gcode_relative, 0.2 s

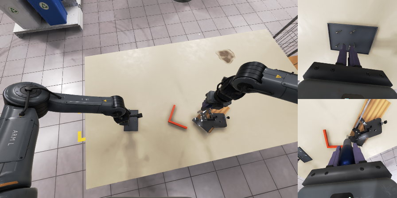R 421 -318 233, 1 0 -100, -20 -98 0, 35. L 389 140 49, 13 1 -99, -99 11 -13, 11. Base. Head 0 69. Camera 216 0 858, 36 0 -93, 0 -100 0

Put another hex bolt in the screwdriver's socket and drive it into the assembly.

T1 G91 G1 X0.8 Y-30.3 Z-9.9 A-0.1 B0.0 C-2.3 S0.0
T2 G91 G1 X-0.9 Y10.6 Z-1.7 A9.7 B2.6 C-1.6 S11.4
